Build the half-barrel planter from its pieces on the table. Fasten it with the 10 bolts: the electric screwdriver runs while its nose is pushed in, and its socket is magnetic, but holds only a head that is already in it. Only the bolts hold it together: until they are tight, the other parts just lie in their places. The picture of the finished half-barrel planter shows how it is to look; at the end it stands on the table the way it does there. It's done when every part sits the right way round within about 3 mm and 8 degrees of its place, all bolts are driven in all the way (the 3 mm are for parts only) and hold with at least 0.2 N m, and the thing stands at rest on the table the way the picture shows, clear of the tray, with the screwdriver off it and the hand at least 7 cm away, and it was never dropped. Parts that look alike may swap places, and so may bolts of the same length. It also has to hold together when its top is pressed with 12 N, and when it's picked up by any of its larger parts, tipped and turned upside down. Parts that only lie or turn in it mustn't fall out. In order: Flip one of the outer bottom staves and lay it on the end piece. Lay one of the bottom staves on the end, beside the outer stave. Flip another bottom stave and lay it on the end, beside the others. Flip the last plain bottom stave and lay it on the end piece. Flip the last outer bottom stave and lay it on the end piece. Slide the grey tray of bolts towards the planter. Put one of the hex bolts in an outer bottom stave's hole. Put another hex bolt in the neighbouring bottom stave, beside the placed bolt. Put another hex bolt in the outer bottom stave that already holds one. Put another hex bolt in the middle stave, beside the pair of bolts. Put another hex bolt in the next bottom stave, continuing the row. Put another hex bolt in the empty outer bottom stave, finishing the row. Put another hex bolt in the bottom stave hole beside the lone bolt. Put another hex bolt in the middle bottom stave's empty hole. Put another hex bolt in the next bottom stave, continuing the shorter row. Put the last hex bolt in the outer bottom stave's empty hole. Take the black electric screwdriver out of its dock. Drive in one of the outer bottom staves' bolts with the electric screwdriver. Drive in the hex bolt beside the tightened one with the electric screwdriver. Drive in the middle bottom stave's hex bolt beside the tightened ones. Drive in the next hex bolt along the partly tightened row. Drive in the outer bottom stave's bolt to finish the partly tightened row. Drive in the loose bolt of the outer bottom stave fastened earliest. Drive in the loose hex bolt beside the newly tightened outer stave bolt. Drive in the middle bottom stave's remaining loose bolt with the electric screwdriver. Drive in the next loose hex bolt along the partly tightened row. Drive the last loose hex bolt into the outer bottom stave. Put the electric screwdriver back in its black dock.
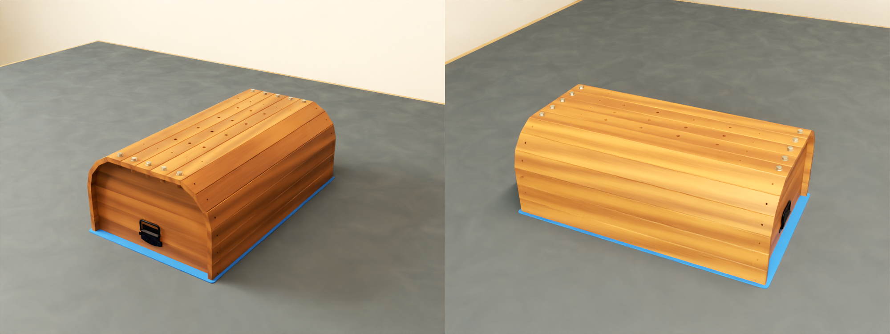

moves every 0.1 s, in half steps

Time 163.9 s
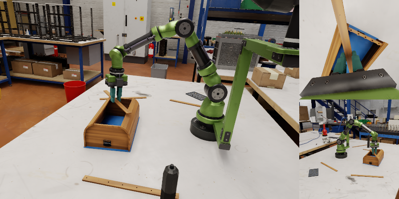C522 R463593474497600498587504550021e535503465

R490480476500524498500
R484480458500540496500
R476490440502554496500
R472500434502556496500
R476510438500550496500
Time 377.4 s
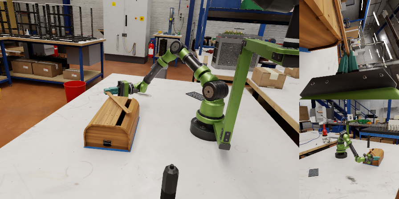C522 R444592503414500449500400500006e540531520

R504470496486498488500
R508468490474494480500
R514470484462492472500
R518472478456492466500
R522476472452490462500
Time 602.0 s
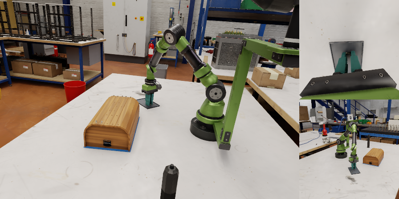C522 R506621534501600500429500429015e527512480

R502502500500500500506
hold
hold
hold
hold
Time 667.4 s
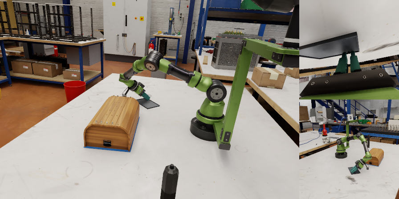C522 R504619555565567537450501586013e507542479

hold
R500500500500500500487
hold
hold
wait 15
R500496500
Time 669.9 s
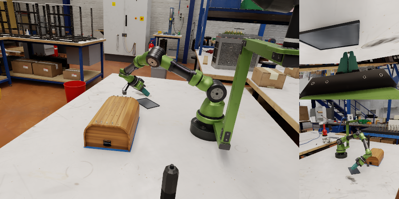C522 R503611554563568538444506583007e509535477

R480440468466460488500
R476444462462454484500
R472450452462450482500
R466452444462448484500
R462456436464448484500
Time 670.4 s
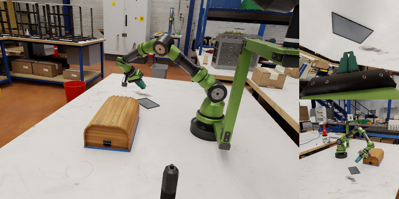C522 R495594542555574540417540540006e517521471

R464462428464446482500
R462466422466446482500
R462468418468446482500
R464470412470446482500
R466470406470448482500
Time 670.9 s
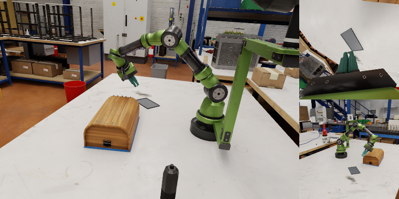C522 R485585520546578542420557480006e524512463

R468472404472448484500
R470474402474448484500
R474478400476450482500
R474482400478450482500
R474484402480448484500
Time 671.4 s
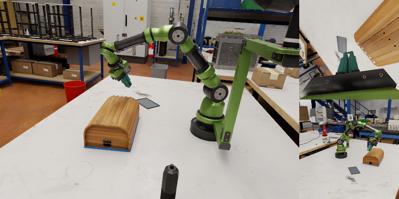C522 R476578492538582543452557434006e529509456

R474486402480448484500
R480490402480448482500
R486492400482448482500
R490492398482446482500
R494492398482444482500
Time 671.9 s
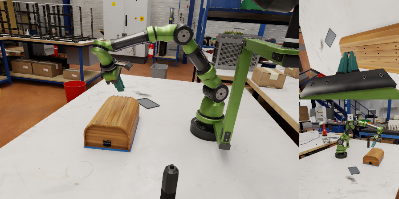C522 R471575467529584545496548413006e530509448

R496496398484442482500
R498498400486442480500
R500502404486440480500
R502506408488438480500
R504510414488438480500
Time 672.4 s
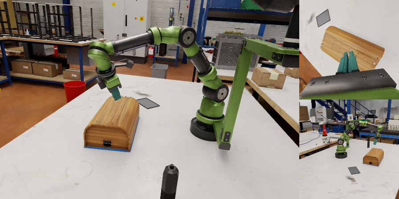C522 R471575437518587547558529424006e531511440

R508514420490438478500
R508514428492438478500
R508518436494438478500
R508526446494440480500
R508534454494446482500
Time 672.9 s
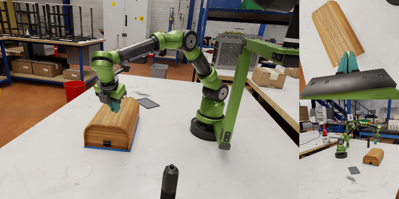C522 R473580419508587548595508469006e531513434

R508540466496456486500
R508542480498470490500
R506536490500484494500
R504524498
R502514502
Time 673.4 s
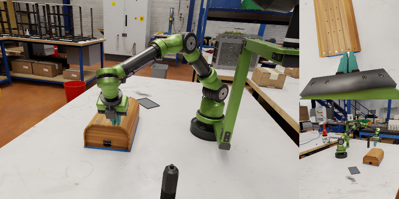C522 R475589413504588548600500493006e530515432

hold
hold
hold
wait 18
R500502502
R502504508
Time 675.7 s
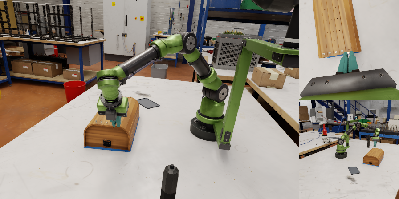C522 R475590414504588548600500493006e530515432

R502506514
R502506514
R502506510
hold
R500502502
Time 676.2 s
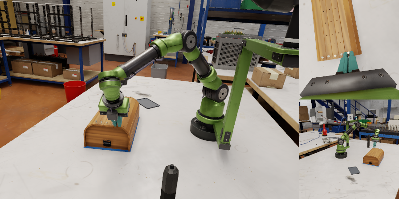C522 R475592416504588548600500493006e531514434

R500504500
R500504500
R500504500
R500504500
R500504500
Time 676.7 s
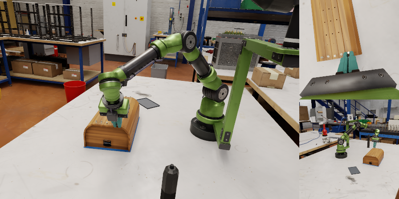C522 R475593417504588548600500493006e530514434

hold
hold
hold
hold
hold
hold
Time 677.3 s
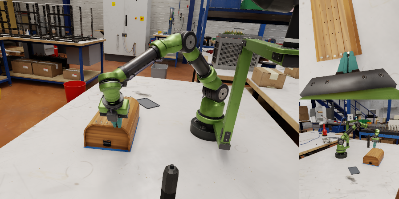C522 R475593417504588548600500493006e530514434

hold
hold
hold
hold
hold
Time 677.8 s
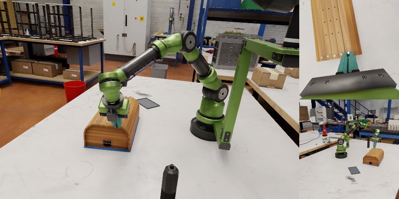C522 R475593417504588548600500493006e530514434

hold
hold
hold
hold
hold
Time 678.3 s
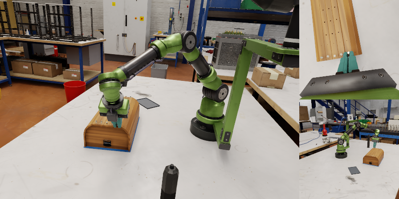C522 R475593417504588548600500493006e530514434

hold
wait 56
R500502500
hold
R500502498500500500515
R500500498500500500504
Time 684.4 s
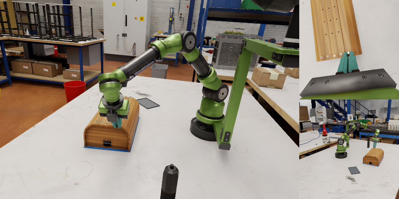C522 R475593416504588548600500493006e530514433

hold
R500496498
R500492494
R502480488498504502500
R502468480494510504500
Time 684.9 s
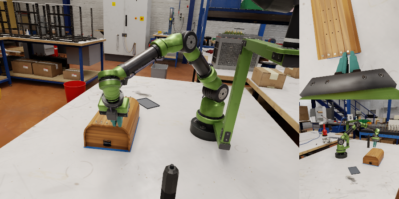C522 R475590414504588547600501491010e531514433

R504456472488524506500
R506448468484536508540
R508448464480546510540
R508452458478554510540
R512454452476560508540
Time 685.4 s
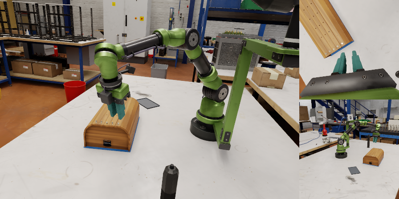C522 R477576404511595528587504451029e533512434

R516456448476560506535
R518458442478560502500
R520462438480562498500
R526466434480562494500
R530466434482560492500
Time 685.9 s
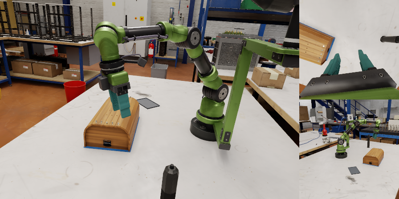C522 R483566387520598499545490411056e534511435

R532466432482560488500
R532468430482562484500
R532474428484560480500
R532478430486558478500
R536482432486558474500
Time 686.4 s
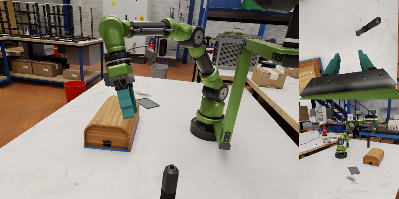C522 R492558368528592471488474404056e536510433

R538484434486558470500
R538486438488556466500
R538486442490554464500
R538490444490552462500
R536494448490550460500
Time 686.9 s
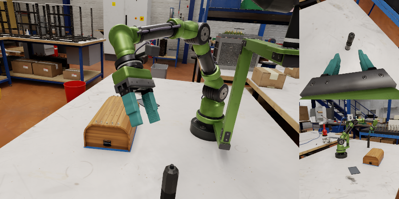C522 R502555352534578448439477425056e541507433

R532500452492546458500
R532506454494540460500
R526516460494532468500
R522522466496522476500
R516520476498510486500
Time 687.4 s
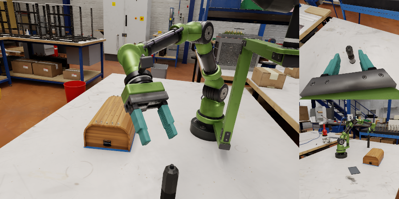C522 R510558340537562431412500452056e543506432

R510514486498504496500
R504508494
R502502498500500500500
R500500500
hold
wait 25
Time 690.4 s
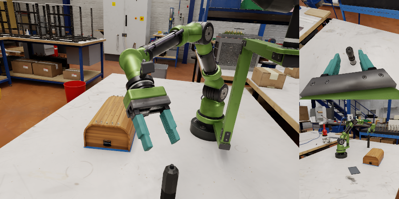C522 R511560339537562431412500453056e543506432

R500504498
R504514494
R510526484
R516538472500502500500
R522544464
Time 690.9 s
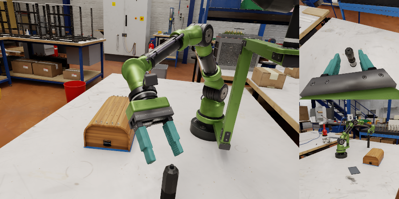C522 R513566334537562430411500454056e543507429

R522542462e490516482
R518530468
R510518482
R506510490
hold
